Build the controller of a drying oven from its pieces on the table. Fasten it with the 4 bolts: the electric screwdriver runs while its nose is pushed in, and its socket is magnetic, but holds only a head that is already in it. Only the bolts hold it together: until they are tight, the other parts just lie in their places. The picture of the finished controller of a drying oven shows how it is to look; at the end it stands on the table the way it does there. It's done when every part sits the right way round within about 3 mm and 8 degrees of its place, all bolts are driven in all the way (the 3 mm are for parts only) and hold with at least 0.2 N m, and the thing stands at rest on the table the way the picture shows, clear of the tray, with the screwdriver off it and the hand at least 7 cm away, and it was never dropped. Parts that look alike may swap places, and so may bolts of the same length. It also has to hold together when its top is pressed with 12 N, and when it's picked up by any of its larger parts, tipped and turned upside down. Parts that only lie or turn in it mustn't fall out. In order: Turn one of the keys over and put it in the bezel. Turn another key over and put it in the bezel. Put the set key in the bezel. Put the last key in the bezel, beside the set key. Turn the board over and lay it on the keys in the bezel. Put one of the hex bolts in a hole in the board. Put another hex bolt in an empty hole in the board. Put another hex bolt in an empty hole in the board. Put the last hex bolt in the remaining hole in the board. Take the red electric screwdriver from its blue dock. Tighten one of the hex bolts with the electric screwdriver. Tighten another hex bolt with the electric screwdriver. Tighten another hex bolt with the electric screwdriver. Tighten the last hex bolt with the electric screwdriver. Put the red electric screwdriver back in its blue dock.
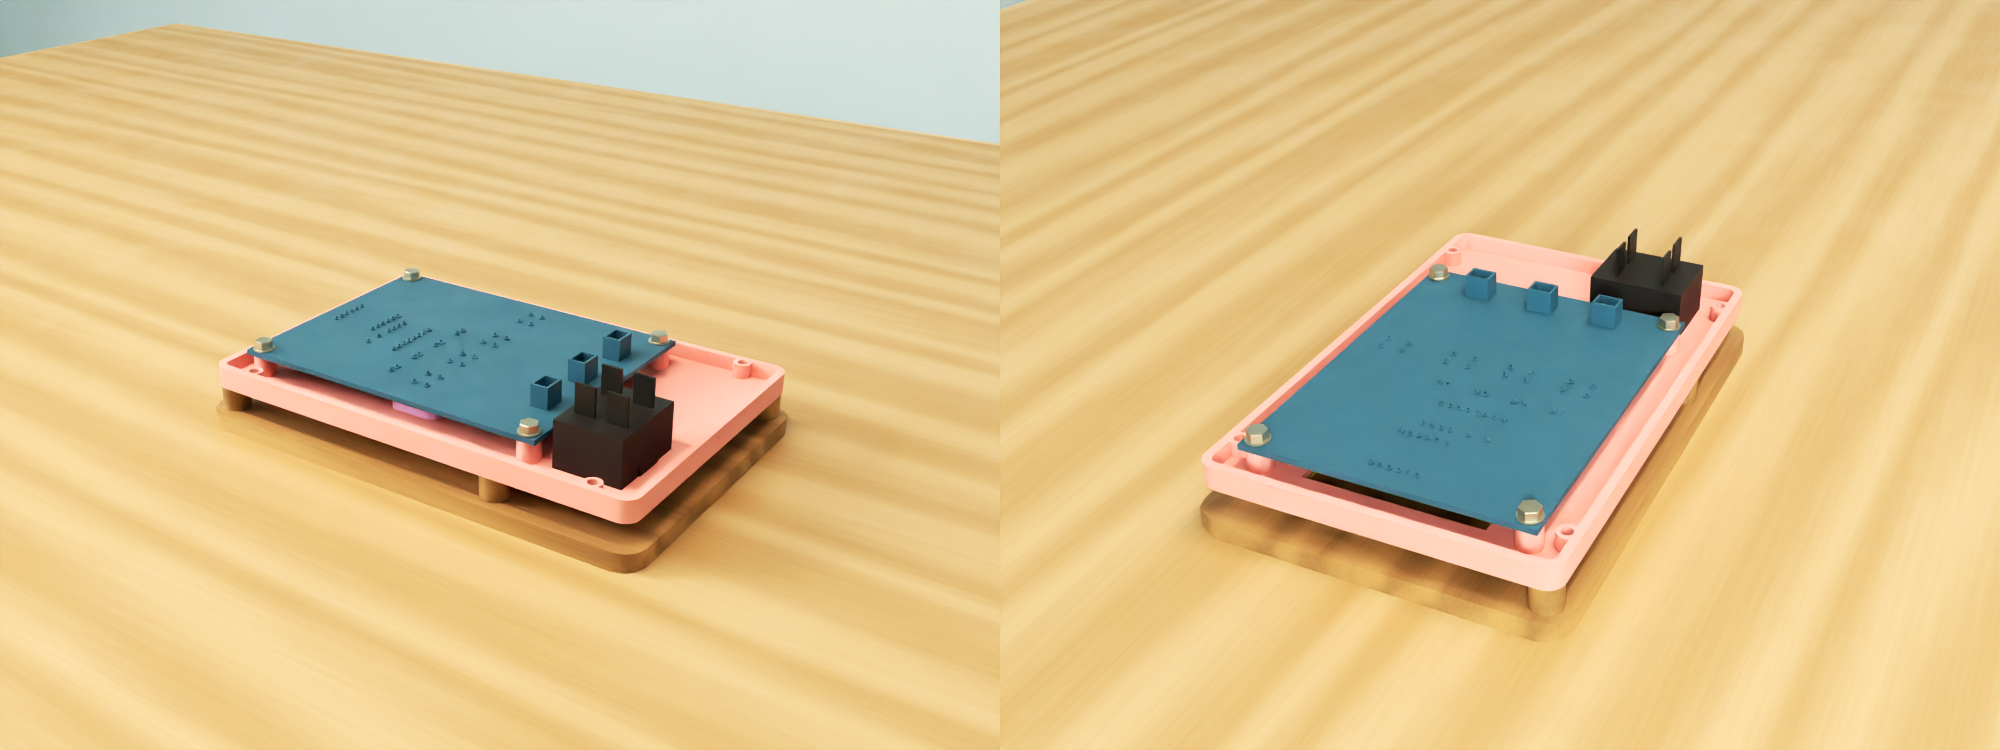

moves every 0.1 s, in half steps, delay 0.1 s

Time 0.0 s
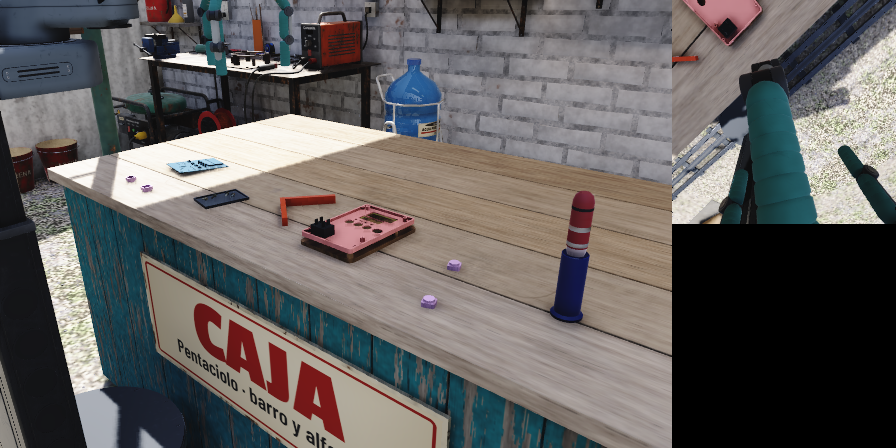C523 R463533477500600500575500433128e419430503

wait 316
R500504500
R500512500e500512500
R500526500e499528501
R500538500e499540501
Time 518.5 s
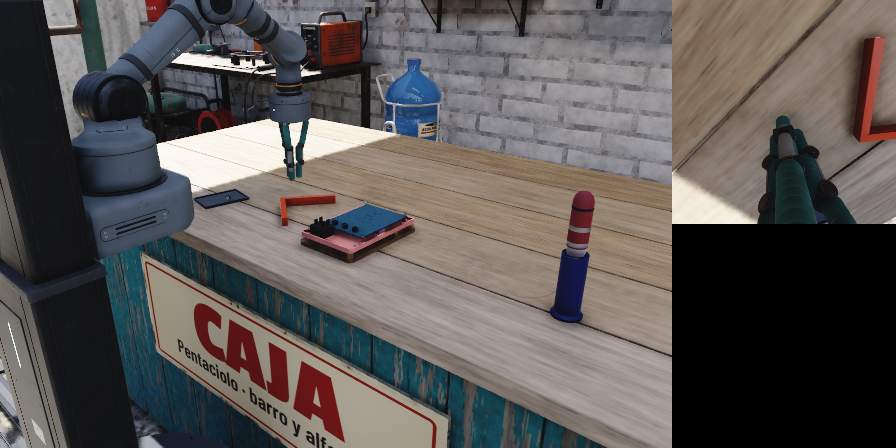C523 R471612591500600501571500430012e435510555

R541494408497512500500
R544490408497512500500
R545490410497514500500
R545494410499514501500
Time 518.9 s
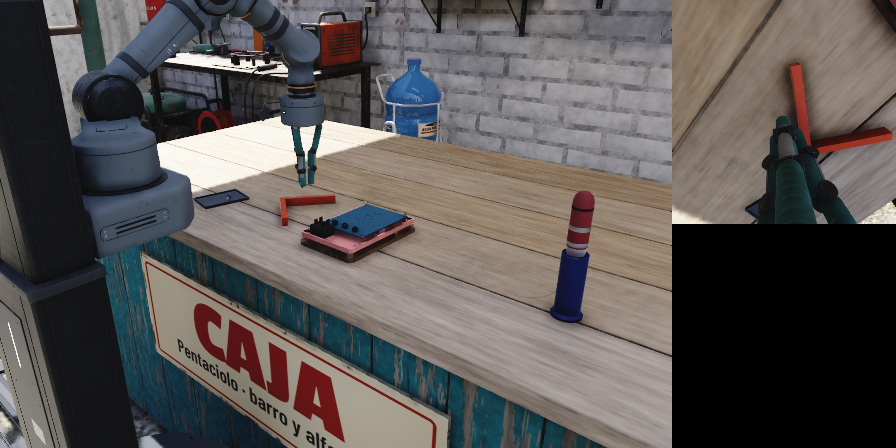C523 R480611571500600500564500423012e439505544

R544494411500514500500
R541494411499514499500
R540494410497514500500
R541494411499514501500e524498456
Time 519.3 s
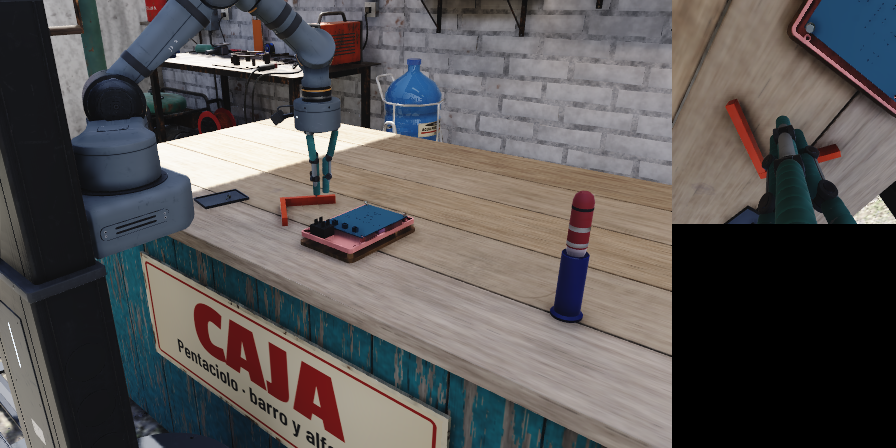C523 R489609552500600500555500416012e444502534

R543494410500514500500
R543494407499514499500
R541492408497514500500
R543492407499514501500
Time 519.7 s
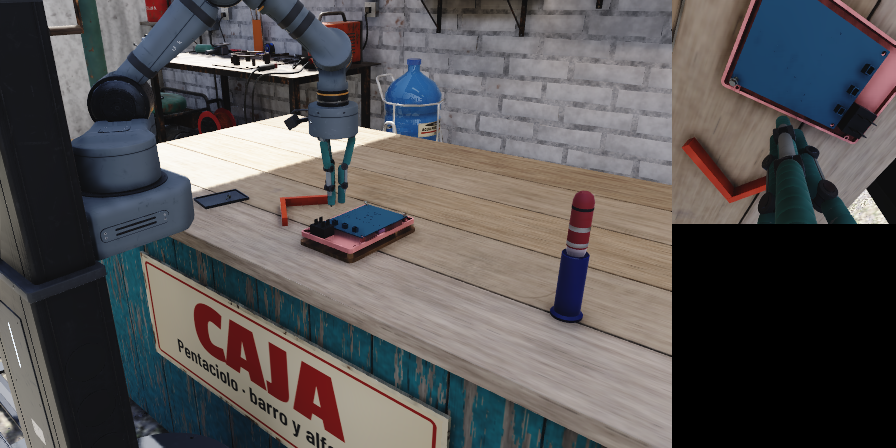C523 R499608531500600500546500411012e450501524

R545490407500512500500
R548490407499512499500
R543494415499512499500
R534502427500512500500
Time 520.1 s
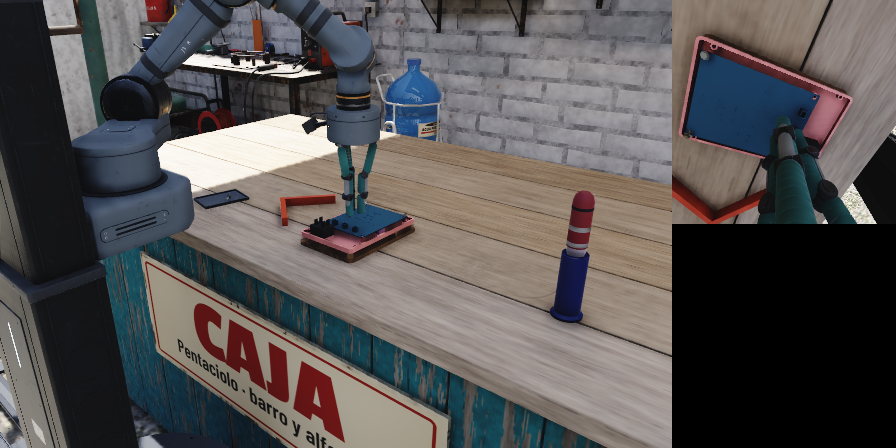C523 R507606513500600500538500408012e457500514

R526510446500508500500
R517520466499506499500
R507520484
R501512496e500512497
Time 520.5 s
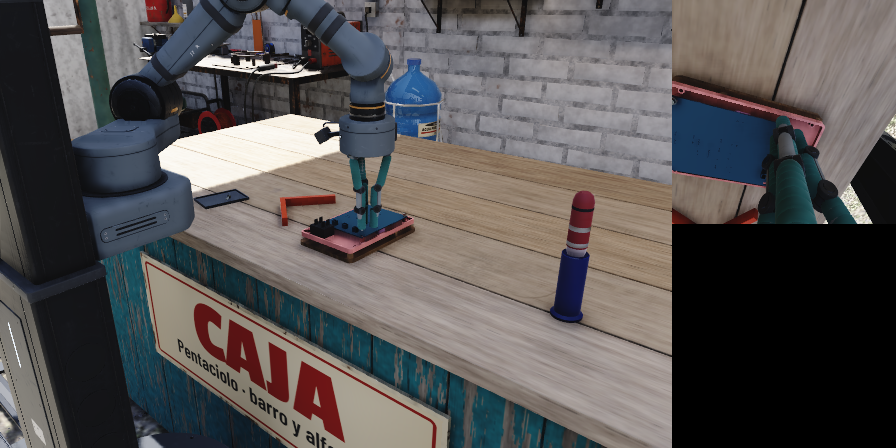C523 R513608501500600500532500405012e464503507

R499506501500500500500
hold
hold
hold
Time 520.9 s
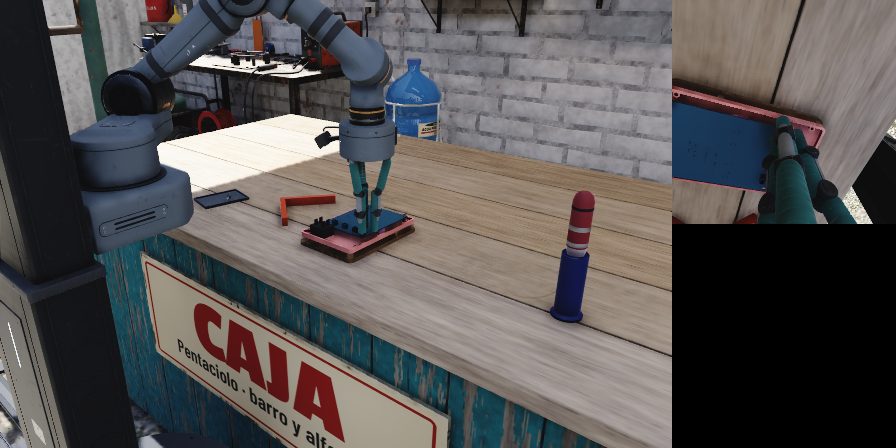C523 R513610501500600500531500405012e464504507

hold
hold
hold
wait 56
R499502501507500499500
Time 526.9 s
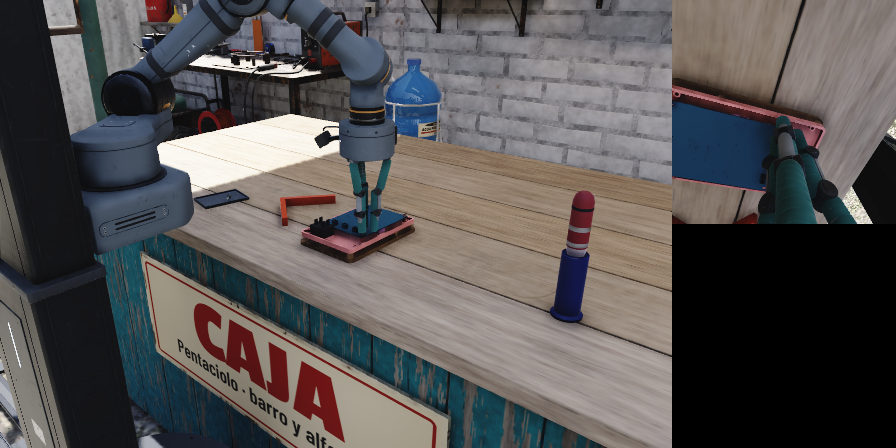C523 R513610501500600500531500405012e464504507

R499504501511500497500
R497504500511500497500
R499504499507500499500
R500506500
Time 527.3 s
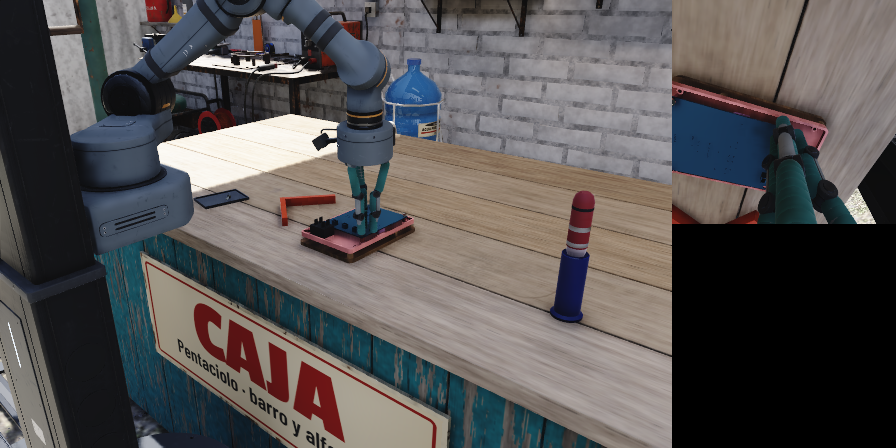C523 R513611501501600506531505405012e463504505

R500506500
hold
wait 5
R500502500
hold
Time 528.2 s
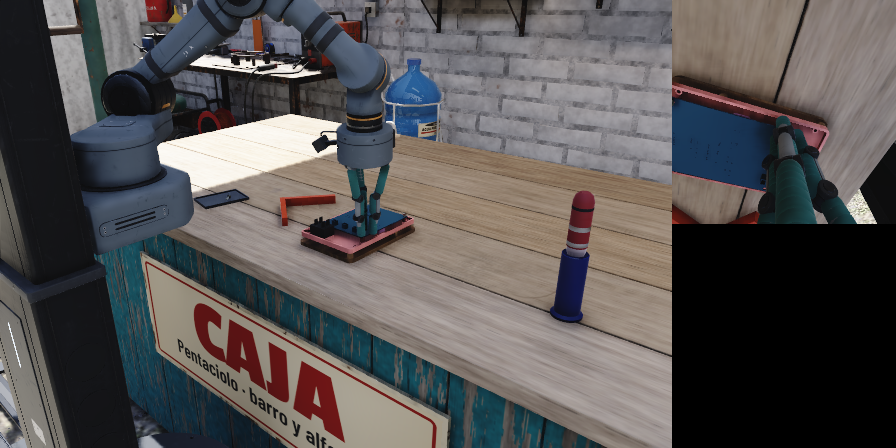C523 R513611501502600507531506405012e464505504

R501502499
R501502499
R501504499
hold
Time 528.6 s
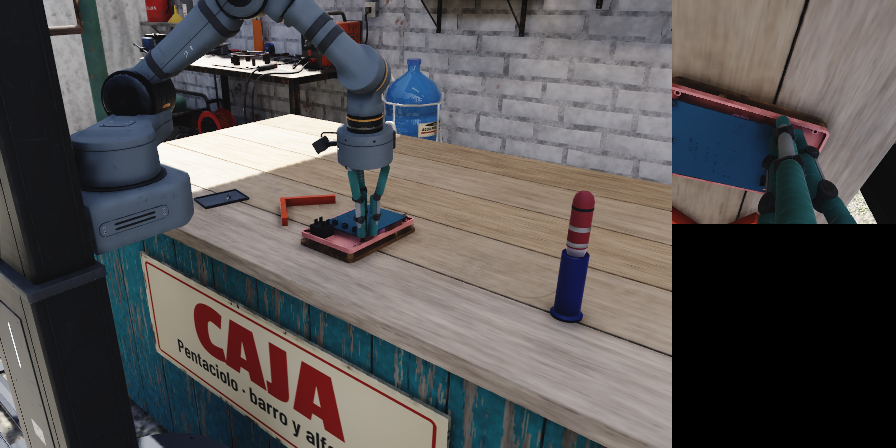C523 R513612501501600507531506405012e464505504

R499504499
hold
hold
R499502499
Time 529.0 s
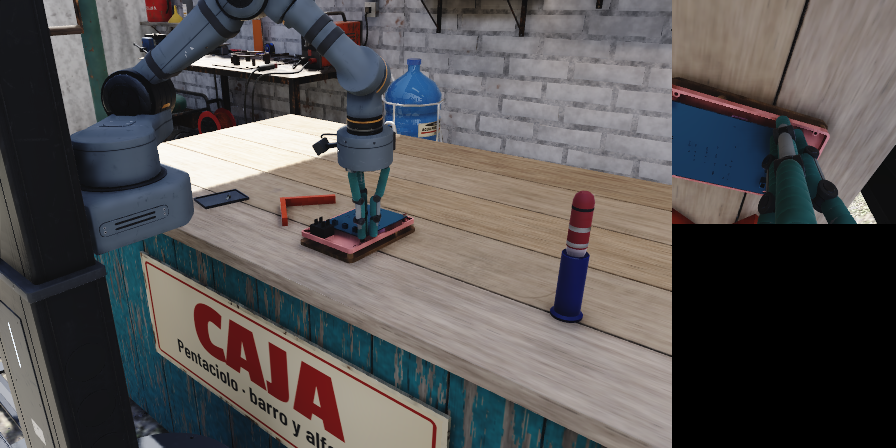C523 R513613500502600507531506405012e464505504

hold
hold
hold
hold
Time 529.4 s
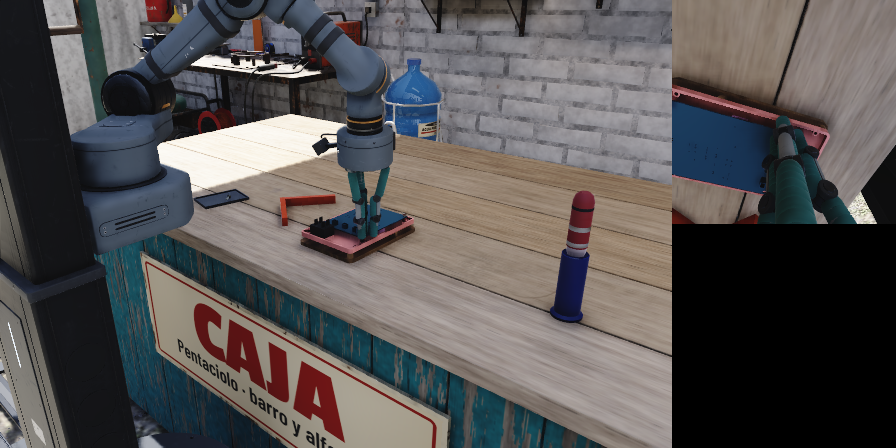C523 R513613500502600507531507405012e464505504

hold
hold
hold
hold
hold
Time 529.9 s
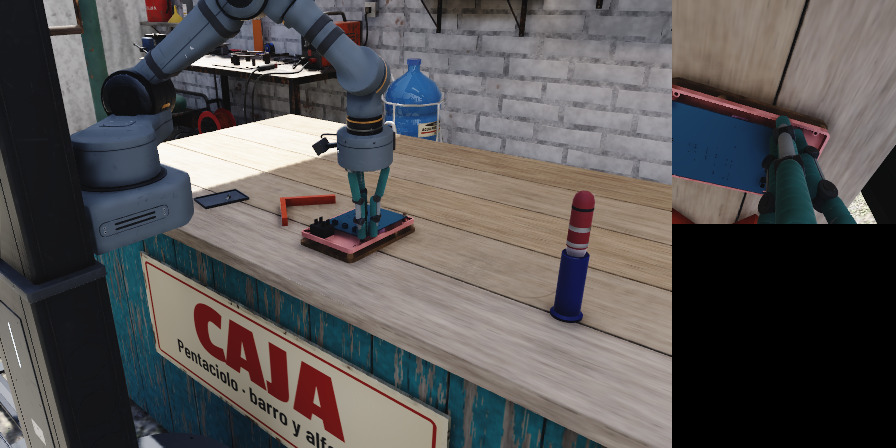C523 R513613500502600507531507405012e464505504

hold
R499502499500502500500
R499502499500512500500
R497504497499526501500
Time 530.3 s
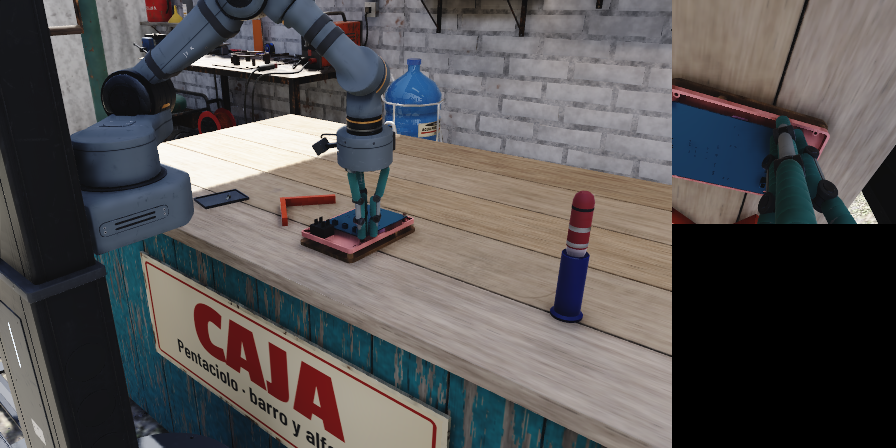C523 R513613500502600508529507405012e464505504

R497504497499546501500
R496504496500564500500
R493502496500576500500
R493502496500580503500
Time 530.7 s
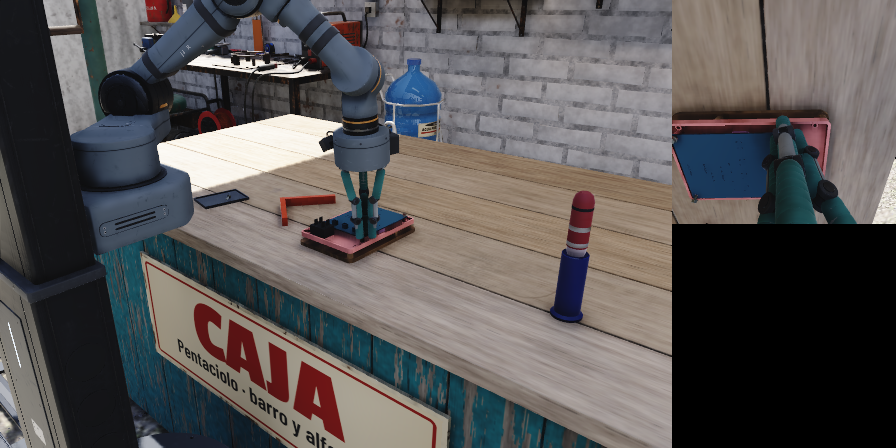C523 R513613500505600506491507401012e462504504

R493502499500582503500
R494502500500582500500
R494502500500582500500e487502507
R493502501500580500500
